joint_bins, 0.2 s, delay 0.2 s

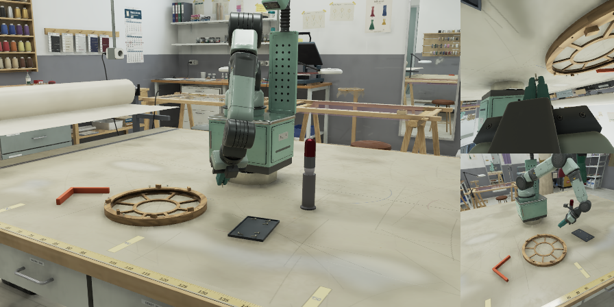R joints -31 61 -3 91 -13 70 -13, 361 105 97, -44 -53 -73, 77 -64 0, 6. Camera 1460 827 465, -83 -52 -22, -53 85 0

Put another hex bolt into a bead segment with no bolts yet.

138 137 124 123 137 144 133 0
